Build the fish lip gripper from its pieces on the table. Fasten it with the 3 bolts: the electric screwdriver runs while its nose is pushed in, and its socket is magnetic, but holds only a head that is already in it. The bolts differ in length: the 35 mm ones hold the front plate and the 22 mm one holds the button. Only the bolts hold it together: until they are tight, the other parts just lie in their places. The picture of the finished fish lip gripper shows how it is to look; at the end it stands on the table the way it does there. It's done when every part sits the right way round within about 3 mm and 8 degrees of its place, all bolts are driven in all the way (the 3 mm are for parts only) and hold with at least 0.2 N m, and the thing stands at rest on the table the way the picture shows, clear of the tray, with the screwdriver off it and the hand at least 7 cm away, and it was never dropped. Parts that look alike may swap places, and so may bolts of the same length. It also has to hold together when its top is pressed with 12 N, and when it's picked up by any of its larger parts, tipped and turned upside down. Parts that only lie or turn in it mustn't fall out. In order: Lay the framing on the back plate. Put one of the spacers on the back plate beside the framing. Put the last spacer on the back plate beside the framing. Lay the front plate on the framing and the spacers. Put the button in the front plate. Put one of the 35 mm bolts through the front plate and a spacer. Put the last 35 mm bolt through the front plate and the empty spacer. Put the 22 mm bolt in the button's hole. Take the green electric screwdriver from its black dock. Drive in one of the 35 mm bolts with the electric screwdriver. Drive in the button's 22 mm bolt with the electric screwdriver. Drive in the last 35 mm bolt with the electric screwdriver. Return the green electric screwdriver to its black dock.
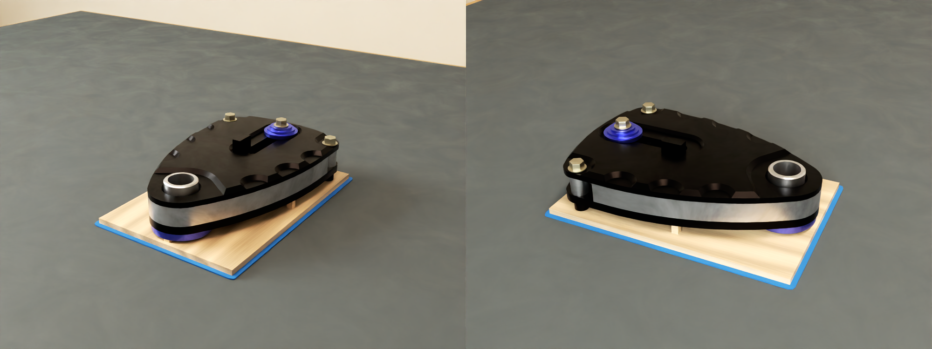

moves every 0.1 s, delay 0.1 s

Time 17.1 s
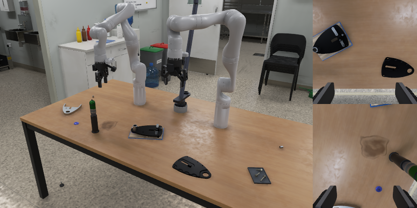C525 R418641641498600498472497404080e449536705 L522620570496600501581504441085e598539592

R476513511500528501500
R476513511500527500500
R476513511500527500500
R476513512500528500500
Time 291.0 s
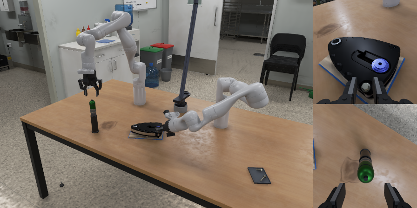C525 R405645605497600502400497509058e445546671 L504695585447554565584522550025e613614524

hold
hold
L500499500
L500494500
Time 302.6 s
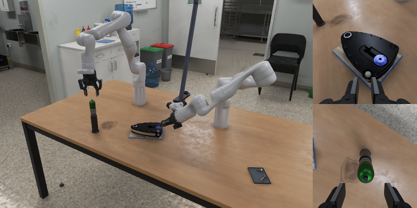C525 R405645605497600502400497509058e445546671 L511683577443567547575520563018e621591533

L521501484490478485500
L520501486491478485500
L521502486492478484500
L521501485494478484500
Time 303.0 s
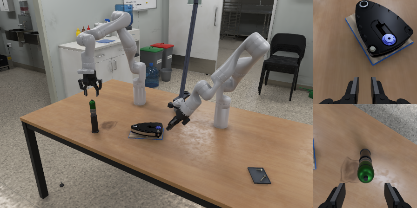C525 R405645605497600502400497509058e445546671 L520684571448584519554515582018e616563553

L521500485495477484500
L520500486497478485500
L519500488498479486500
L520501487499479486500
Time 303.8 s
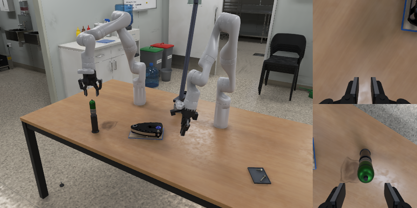C525 R405645605497600502400497509058e445546671 L538684560484598493497507600018e590542588

L523501485504474490500
L524502485504474491500
L525502485504474493500
L525501484503473496500
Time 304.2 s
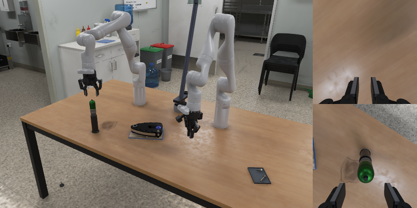C525 R405645605497600502400497509058e445546671 L547684554500600495461504592018e583542590

L526502484502472498500
L526502483501472499500
L525502482500472499500
L525502482500472499500
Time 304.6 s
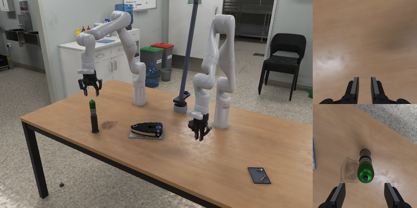C525 R405645605497600502400497509058e445546671 L558685547503600499427503568018e583543588

L525502483500473500500
L525502483500473500500
L525502483500472500500
L525501483500472500500
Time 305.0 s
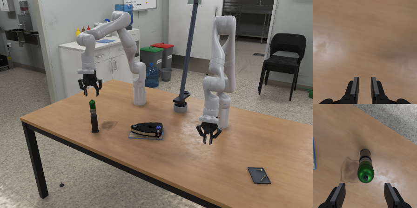C525 R405645605497600502400497509058e445546671 L568685540504600500406503533018e584544585

L525501483500472500500
L525502483500472500500
L526502483500473499500
L525501483500473499500
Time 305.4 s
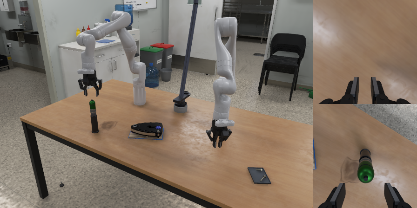C525 R405645605497600502400497509058e445546671 L578686532503600502400503491018e585546581

L525500483500472500500
L525500484501472500500
L524500483501472501500
L524501484502472501500
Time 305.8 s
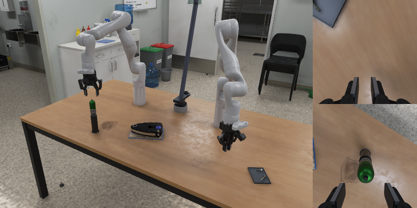C525 R405645605497600502400497509058e445546671 L588686524502600504412504452018e585548577

L524500483502473502500
L524501484503473503500
L524501484503473504500
L523502485503473505500
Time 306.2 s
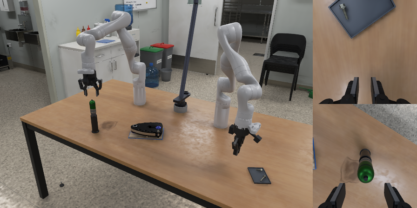C525 R405645605497600502400497509058e445546671 L598686517496600508439504421018e588552570

L523501483502473506500
L523501483502473507500
L523501483501473508500
L523501483501474509500
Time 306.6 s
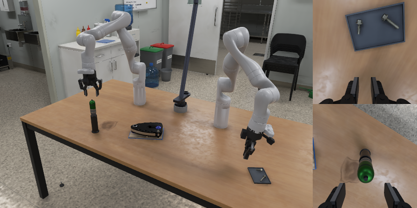C525 R405645605497600502400497509058e445546671 L608687509484599507475503403018e594556562

L522501483500474509500
L522501483499474510500
L523502483498474510500
L524504484497474510500
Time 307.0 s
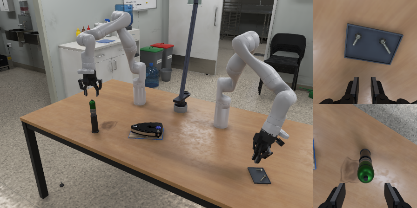C525 R405645605497600502400497509058e445546671 L618687501470595498513502401018e604560556

L523507485496474509500
L520512488496478507500
L512517492497485505500
L506516496498492502500
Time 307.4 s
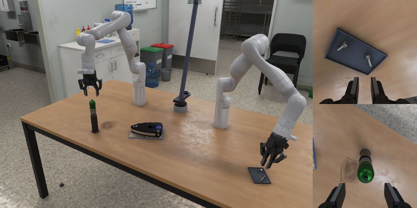C525 R405645605497600502400497509058e445546671 L627691495462591482546501411018e615563553

L503510499
L500502499
L500500500500500500500
hold
hold
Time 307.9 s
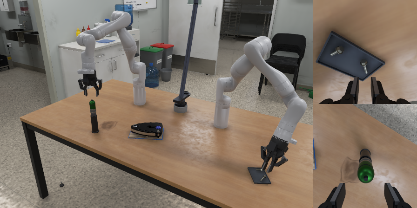C525 R405645605497600502400497509058e445546671 L628694494462590479550501413018e617565551

hold
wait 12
L500506501500497500500
L500513501500492500500
L499517502500489500500
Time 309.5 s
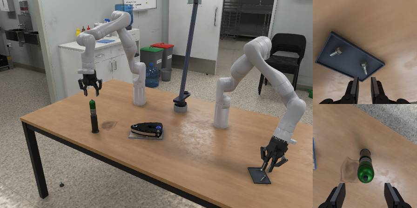C525 R405645605497600502400497509058e445546671 L628696494463590478553501415018e617566551

L499516502499489500500
L500513502500492500500
L500510501500496500500
L500507499
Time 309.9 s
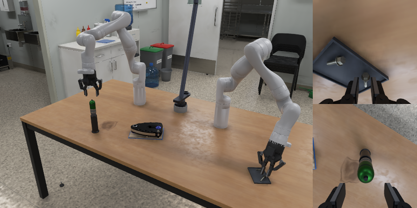C525 R405645605497600502400497509058e445546671 L628702495466590473563501423018e617567550

L500508500500499500500
hold
L500503500
L500503501500500500492
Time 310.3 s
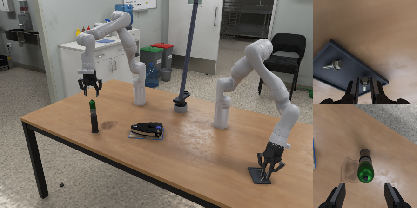C525 R405645605497600502400497509058e445546671 L628704494466590473564501423018e618568549

hold
hold
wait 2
L500503501501500500496
hold
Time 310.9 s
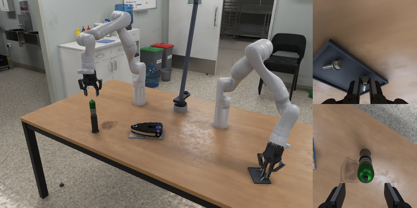C525 R405645605497600502400497509058e445546671 L628704494466590472564500423014e618568549

hold
hold
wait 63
L499494502501501500500
L497480504501502499500
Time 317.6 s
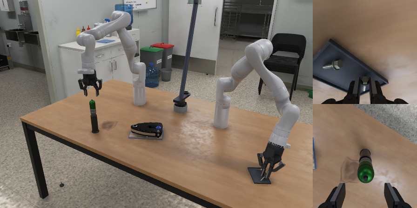C525 R405645605497600502400497509058e445546671 L628704494466590472564501423014e618568549

L489469509502505498500
L477470519506511496500e468480518
L468480530509515494500
L463487535510518492500
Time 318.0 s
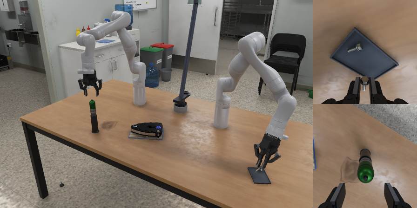C525 R405645605497600502400497509058e445546671 L621693501467592481556503417014e611561555

L461493537511519491500
L460496538511520491500
L462496539510520490500
L461496540509520489500
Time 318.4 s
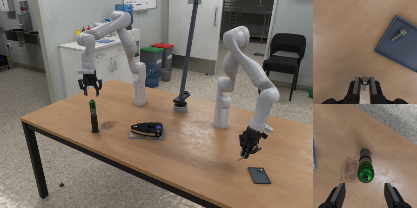C525 R405645605497600502400497509058e445546671 L605690516477597502532510406014e594556562

L459496539508520489500
L460497538507520488500
L460498538507519487500
L459497538506519487500
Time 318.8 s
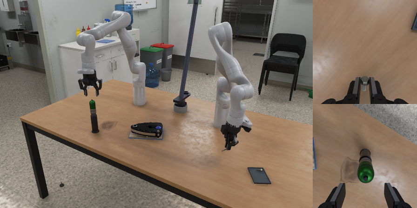C525 R405645605497600502400497509058e445546671 L588689533495599516506517402014e577552573

L459496538505520487500
L460497537504520487500
L461498537503520487500
L461499537502519487500
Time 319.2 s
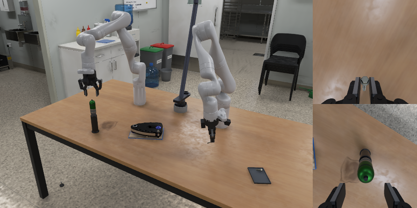C525 R405645605497600502400497509058e445546671 L571688549519596520482524404014e560552588

L460499538501519487500
L461499538500520486500
L461497538499520486500
L461496538499519487500
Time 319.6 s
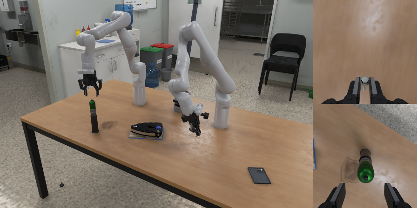C525 R405645605497600502400497509058e445546671 L555687566542590512461530413014e545555607

L461496538498519487500
L461497537497519487500
L460497536496519488500
L460498536495519488500
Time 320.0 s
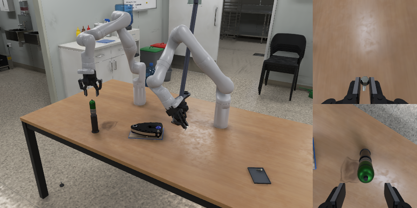C525 R405645605497600502400497509058e445546671 L538685582559581493444535425014e534562627

L460498536494519488500
L461499535493519488500
L461499535493519489500
L460499535492519489500
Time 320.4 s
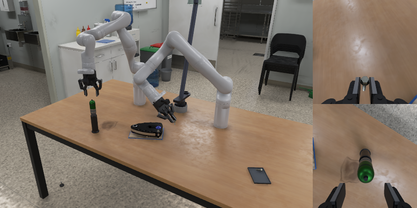C525 R405645605497600502400497509058e445546671 L522684598566568468431539439014e526574647

L462500532492518490500
L465502529492516491500
L471504523493514494500
L477507518495511495500
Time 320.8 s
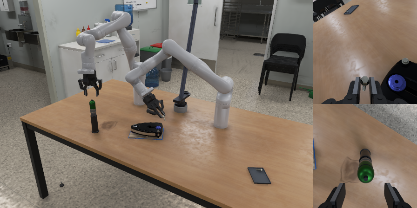C525 R405645605497600502400497509058e445546671 L506684612563555445422542453014e521589664

L484512511497507497500
L491516506498504498500
L496514502499502499500
hold
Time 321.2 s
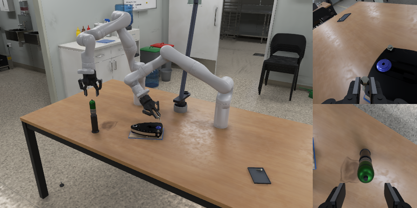C525 R405645605497600502400497509058e445546671 L501689616559549436420543459014e519600671

hold
hold
hold
L500500500
hold
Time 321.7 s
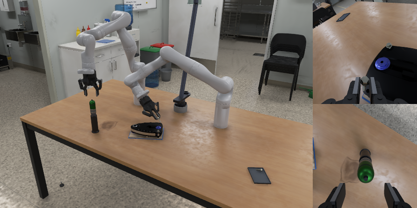C525 R405645605497600502400497509058e445546671 L501690616559549436420543459014e519601672

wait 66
L500501500500500501500
L499504499500499502500
L499506499501499503500
L500506499
L501505499
